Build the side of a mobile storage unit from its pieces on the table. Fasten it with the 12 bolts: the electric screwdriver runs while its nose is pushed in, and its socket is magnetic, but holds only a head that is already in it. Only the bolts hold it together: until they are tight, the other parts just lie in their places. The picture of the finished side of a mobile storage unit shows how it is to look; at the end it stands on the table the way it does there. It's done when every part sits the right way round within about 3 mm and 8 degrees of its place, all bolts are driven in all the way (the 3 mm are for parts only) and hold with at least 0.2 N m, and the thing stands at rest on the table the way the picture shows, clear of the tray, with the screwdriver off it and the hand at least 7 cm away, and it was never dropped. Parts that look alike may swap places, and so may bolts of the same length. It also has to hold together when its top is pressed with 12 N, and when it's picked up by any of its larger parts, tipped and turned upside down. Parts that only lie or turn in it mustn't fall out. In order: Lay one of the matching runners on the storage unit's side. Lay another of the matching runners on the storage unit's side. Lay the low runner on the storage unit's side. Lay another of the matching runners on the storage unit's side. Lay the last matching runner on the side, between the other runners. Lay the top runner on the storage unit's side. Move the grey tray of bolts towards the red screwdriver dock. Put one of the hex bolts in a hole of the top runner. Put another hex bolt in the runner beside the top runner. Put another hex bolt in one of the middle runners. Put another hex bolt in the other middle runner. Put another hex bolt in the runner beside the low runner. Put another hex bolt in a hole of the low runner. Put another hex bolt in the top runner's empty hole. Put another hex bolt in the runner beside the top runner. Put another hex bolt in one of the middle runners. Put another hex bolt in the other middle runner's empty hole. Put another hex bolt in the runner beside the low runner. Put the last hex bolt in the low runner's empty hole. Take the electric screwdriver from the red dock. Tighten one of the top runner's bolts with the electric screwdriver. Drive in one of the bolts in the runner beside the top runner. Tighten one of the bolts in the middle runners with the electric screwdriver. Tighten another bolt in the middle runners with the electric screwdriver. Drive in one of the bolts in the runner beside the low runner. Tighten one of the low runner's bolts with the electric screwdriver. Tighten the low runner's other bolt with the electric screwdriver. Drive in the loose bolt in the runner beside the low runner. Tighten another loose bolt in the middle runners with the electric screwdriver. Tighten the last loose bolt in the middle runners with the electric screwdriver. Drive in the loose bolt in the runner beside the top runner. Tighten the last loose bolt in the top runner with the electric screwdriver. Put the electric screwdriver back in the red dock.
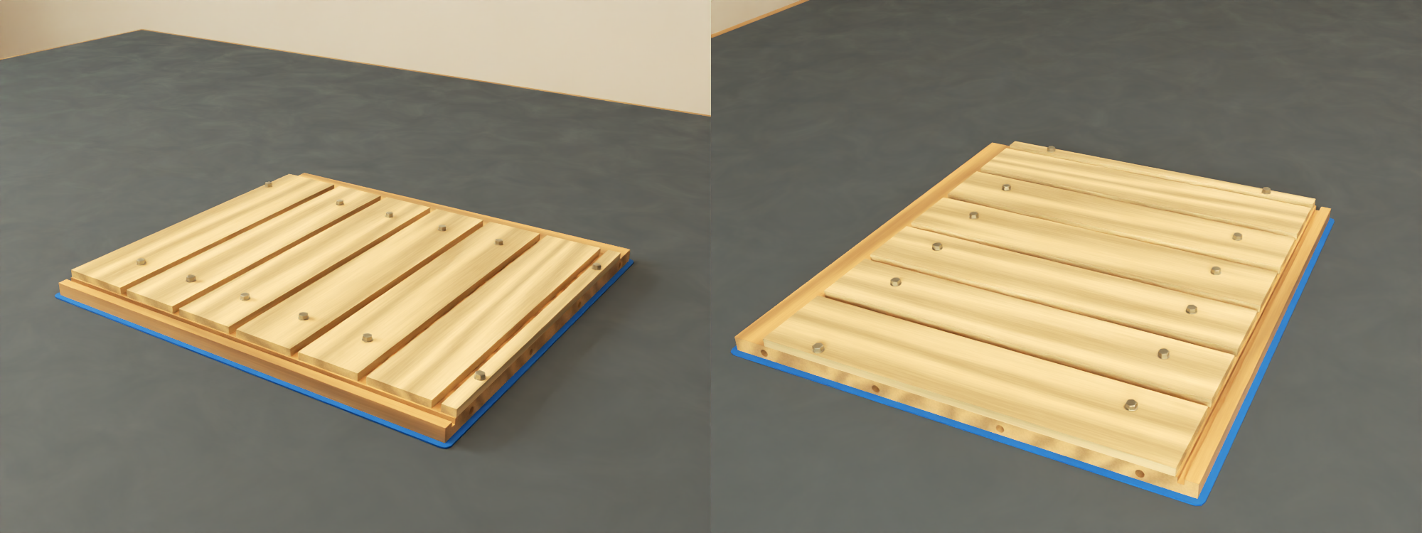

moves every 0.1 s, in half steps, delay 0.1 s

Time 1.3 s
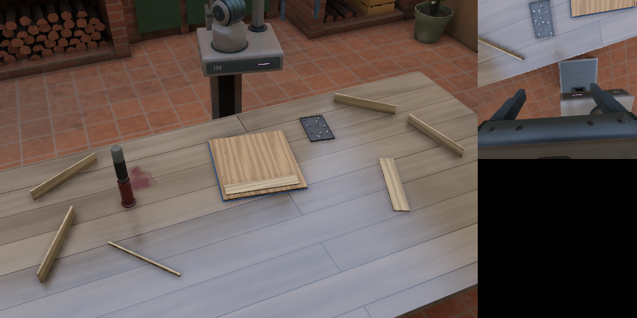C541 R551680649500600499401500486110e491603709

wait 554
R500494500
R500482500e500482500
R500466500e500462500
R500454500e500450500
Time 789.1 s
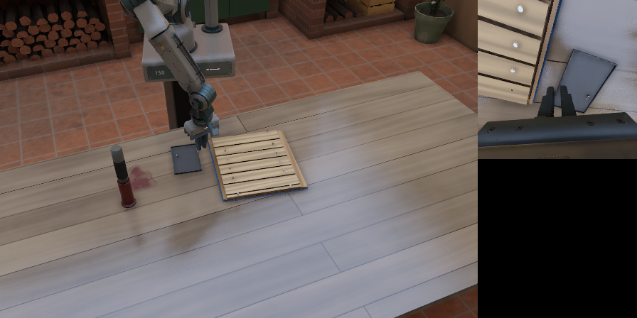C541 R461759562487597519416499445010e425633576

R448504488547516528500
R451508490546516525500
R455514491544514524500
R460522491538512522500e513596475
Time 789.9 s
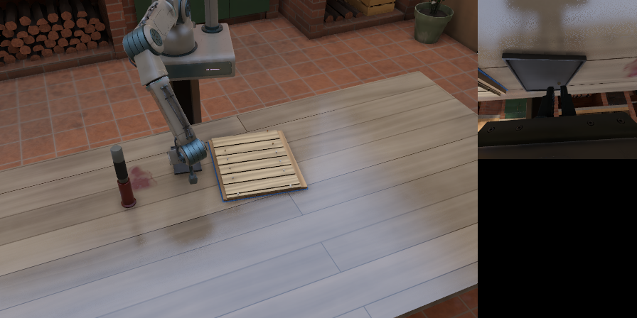C541 R445765559471566569408500461010e427664567

hold
hold
hold
hold
hold
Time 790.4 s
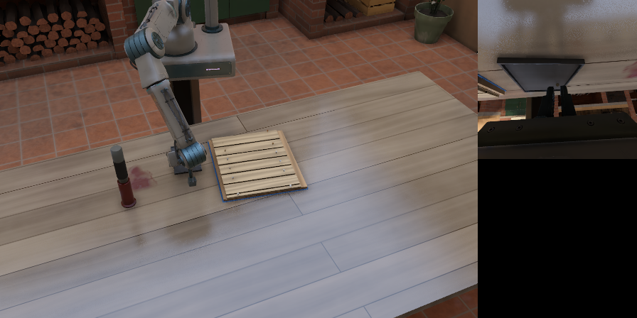C541 R444766559470565570408499461010e428664567

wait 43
R500502503
R498502506
R496504509
R492504514500502500500
R492506519
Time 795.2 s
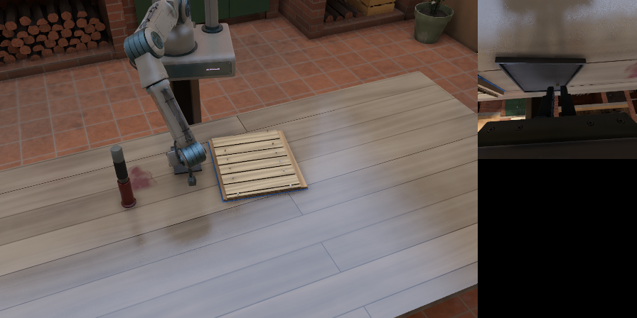C541 R444766560470565570408499461010e427664567

R493506517
R494504513
R496504509
R497504508
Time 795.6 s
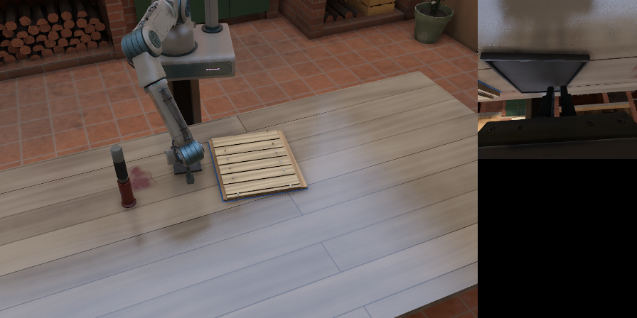C541 R442767563471565570408499462010e425663567

R498504506
R498504503
R499504502
R499504502
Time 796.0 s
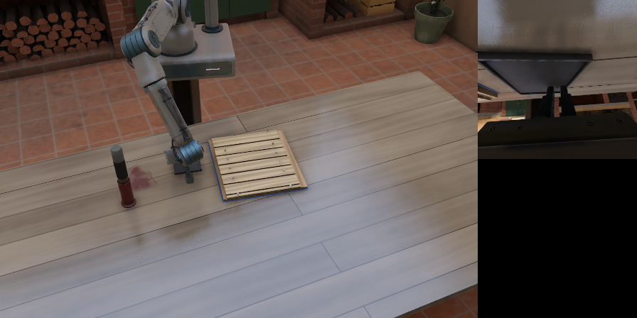C541 R442768565471565570408499462010e425663567

R499504502
hold
R500502500
R500504500500500500496
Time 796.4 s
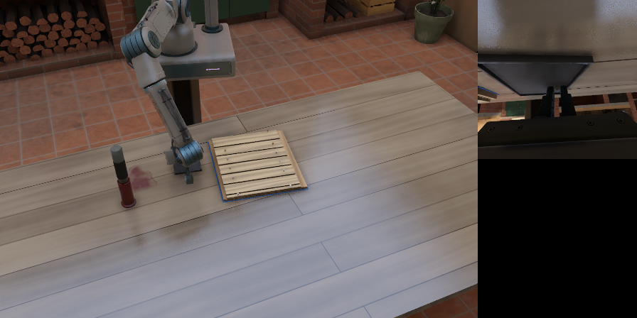C541 R442769565471565570408499462010e425663567

hold
R499504502498500499497
hold
hold
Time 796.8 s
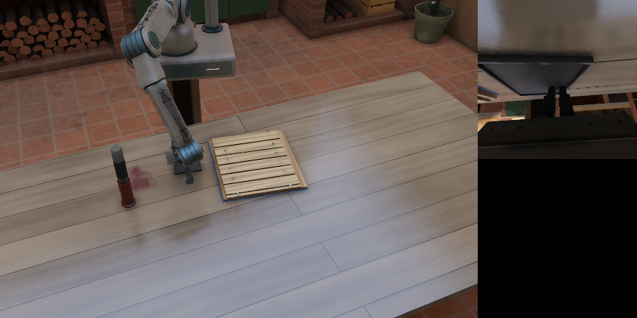C541 R442769565471565570408499462006e425663567

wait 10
R499500502
R500494503
R508480506492504497500
R517466507485508494500
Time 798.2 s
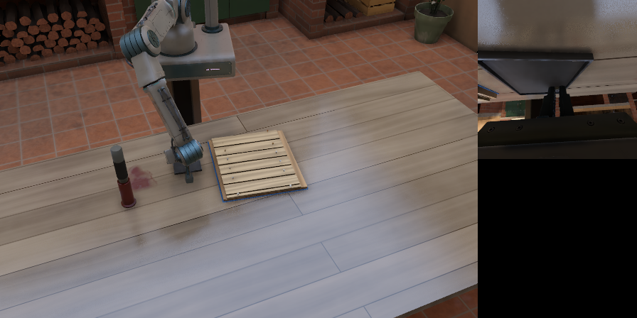C541 R443767565472567568407499463006e424660568

R528460512472512491500
R543464515462516488500e471406528
R552470519456520486500
R557478520451522486500
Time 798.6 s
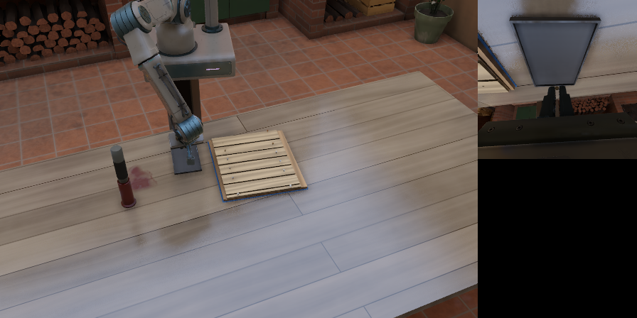C541 R451760569485585551403499474006e419641573

R557488520449522489500
R555496519448522491500
R547500516454518492500
R539500515463516494500e584444527
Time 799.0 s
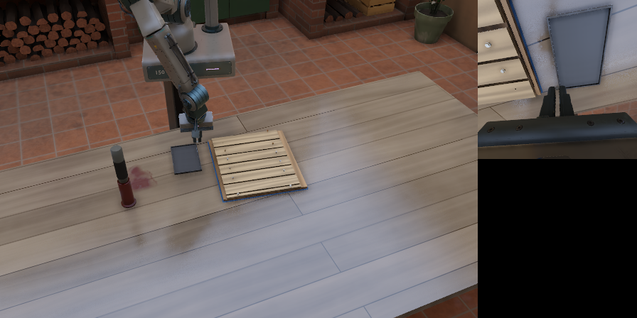C541 R462758573497598517401499490006e429622581

R534502511468514497500e604454529
R528502509472512498500
R523500509480508498500
R517502507486506500500
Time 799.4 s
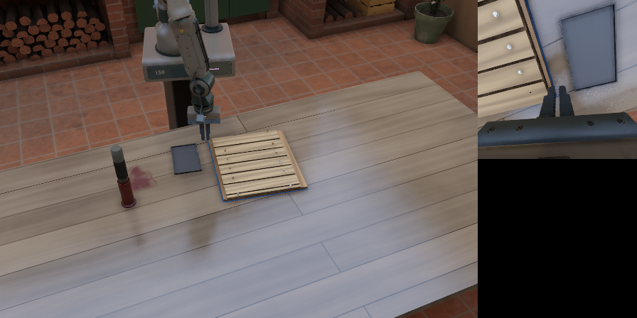C541 R469759576500600497400500498006e454614588

R514502505486506500500
R515500506486506500500
R518498505484506501500
R513500502484508501500
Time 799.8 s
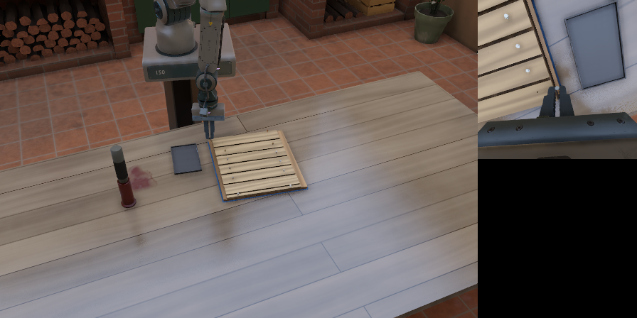C541 R472759577500599487400500503006e484615601

R516500501482508502500e591524561
R523502509474510502500e608536583
R530504513466514503500e621550606
R533508516464514506500
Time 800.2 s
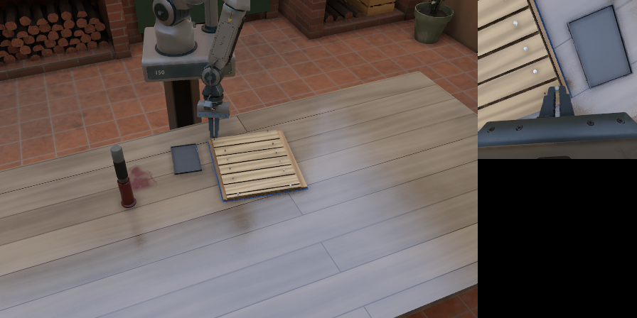C541 R477759579497595469401501511006e506623619

R531514515464514506500
R524518512471512504500
R513518509483506503500
R502516504493502503500
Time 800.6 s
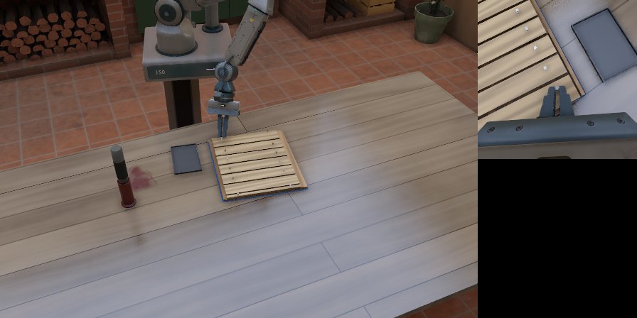C541 R482762581491587451402500519006e523637641

R500510500
hold
hold
hold
hold
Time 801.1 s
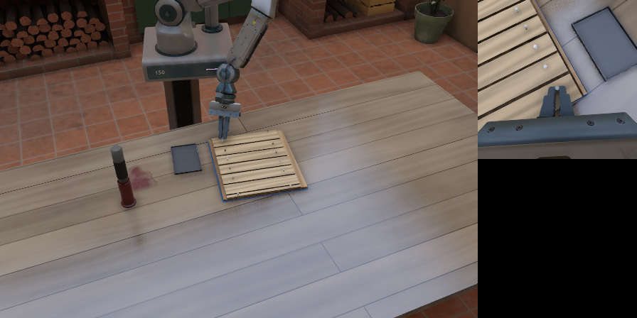C541 R482764581490586450402500519006e524639642

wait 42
R502502501
R502504501498500499500
R500504503
R499504502
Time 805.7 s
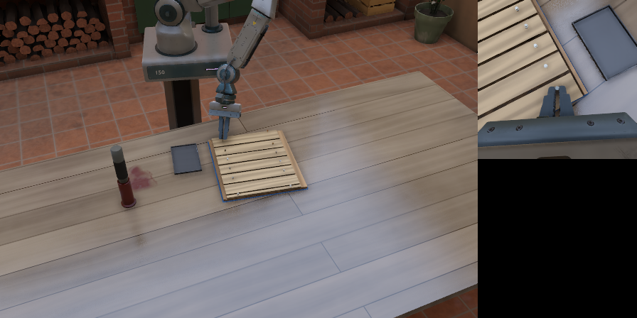C541 R483764581491586449402501519006e525640643

R499504502
R500504500
hold
R499502502
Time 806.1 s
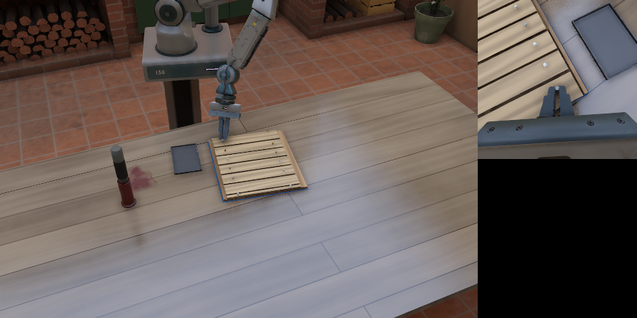C541 R483765582491586450402501519006e525641643

R499502502
R500502500
R500502500
R500502500
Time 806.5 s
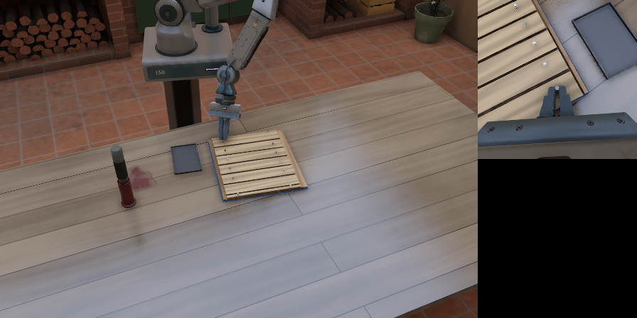C541 R483766582491586449402501519006e525642643

R500502500
R500504500
hold
R500506500
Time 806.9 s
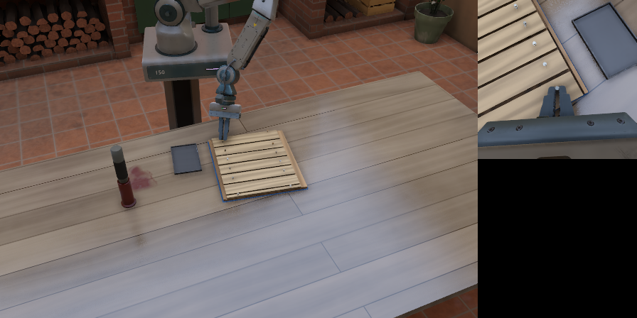C541 R483766582491586449402501519006e526642643

hold
hold
hold
hold
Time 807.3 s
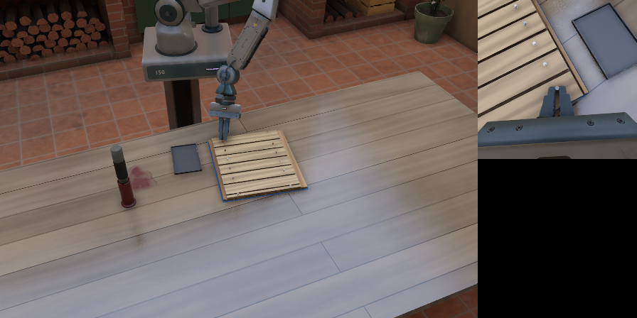C541 R483766582491585449402501519006e526642643

hold
hold
hold
hold
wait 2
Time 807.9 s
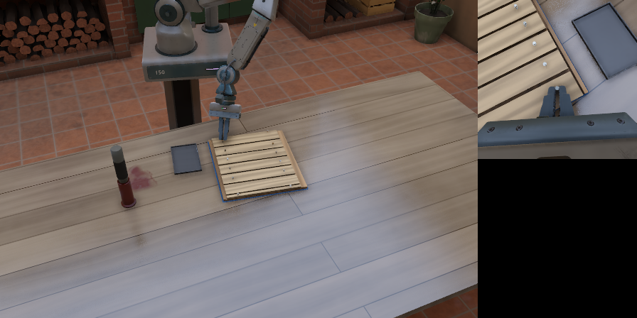C541 R483766582491585449402501519006e526642643

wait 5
R500504500
R498500499
hold
R500500497
hold
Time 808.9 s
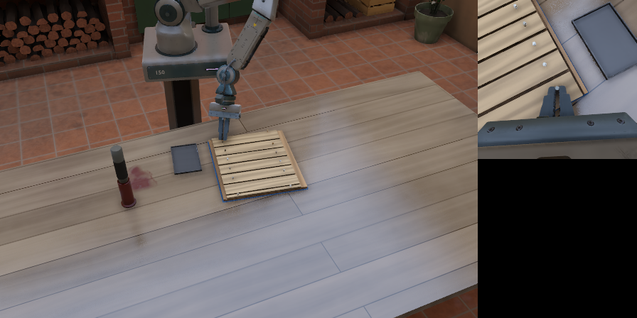C541 R482766582491586449402501519006e525642642

hold
R500502500
R501502498
hold
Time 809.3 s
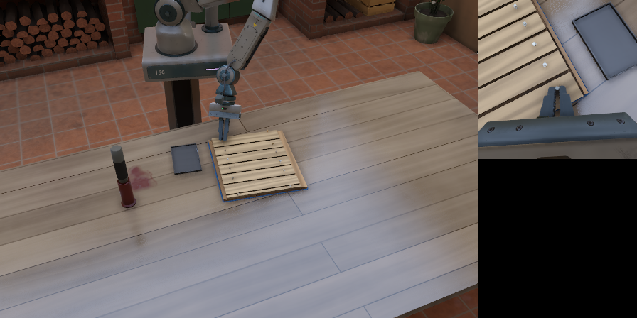C541 R483766581491586450402501519006e525642642

R500500500
R500502500
hold
R498502499
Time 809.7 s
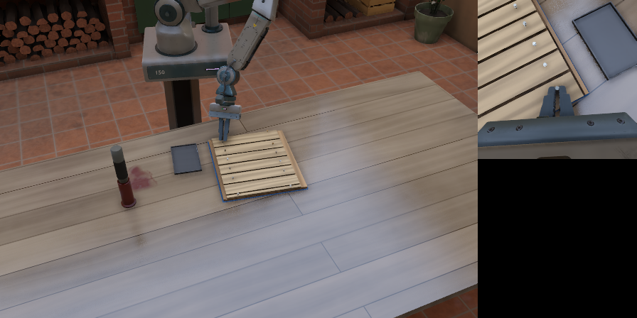C541 R483766581490586450402500519006e525642642

hold
hold
R500500500
hold
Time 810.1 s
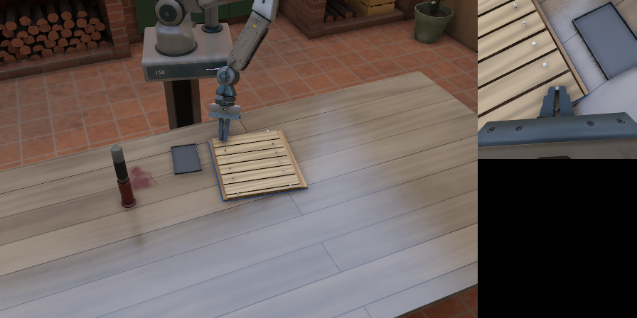C541 R482766581491586450402501519006e525642642

hold
hold
hold
hold
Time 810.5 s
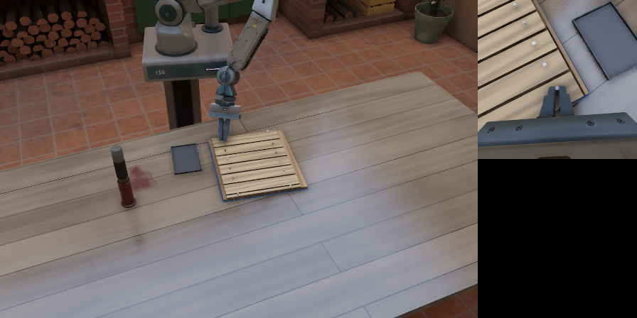C541 R482766581491586450402501519006e525642642

hold
R500500500500500500504
hold
hold
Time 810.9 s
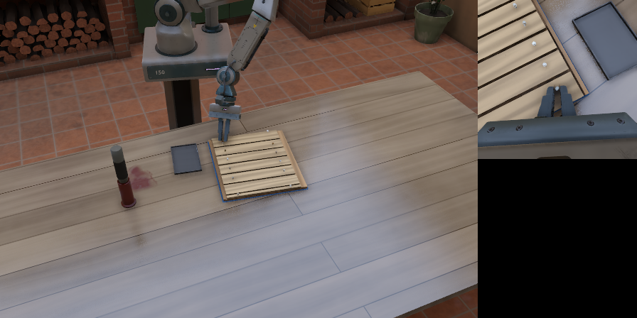C541 R483766581490586450402500519010e525642642

hold
hold
hold
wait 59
R500496500
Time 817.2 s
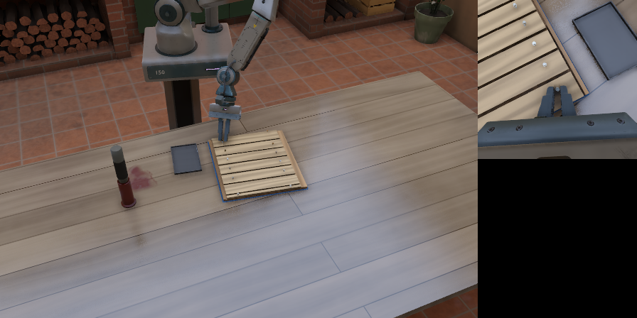C541 R483766581491586450402500519010e525642642

R497490500
R496478499
R495462497
R493442493503500500500
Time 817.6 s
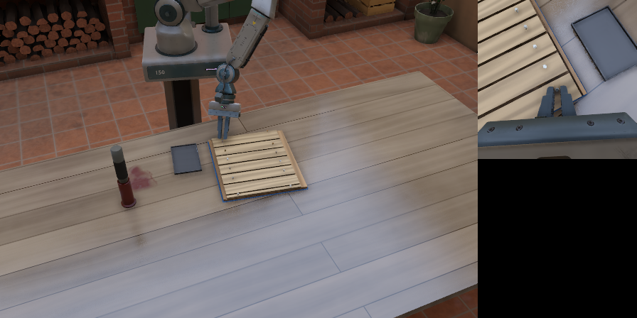C541 R482761581491586449402501519010e523637642

R486426488
R480412483503500500500
R477404484506500499500
R478400482
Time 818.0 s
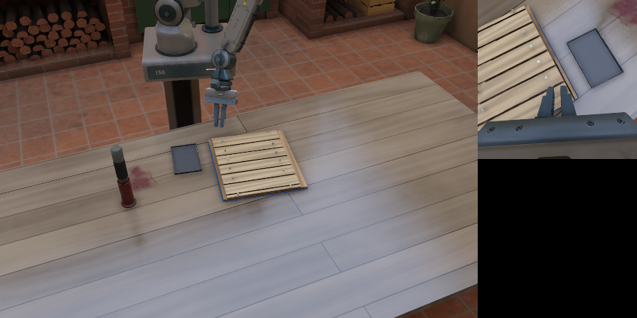C541 R478743578491587452402501519010e509614639

R477402477504500498500
R475414473506500499500
R466426464507502500503
R458432456510502500500
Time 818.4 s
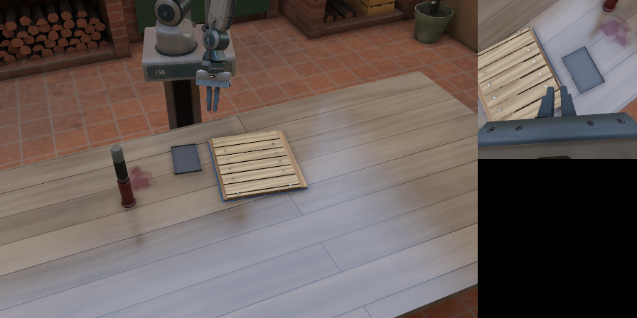C541 R472724572492589456402501519013e485594638

R452436450511500498512
R446446448509500497500
R445458449508500499513e410480476
R442468447511500498500e433494473
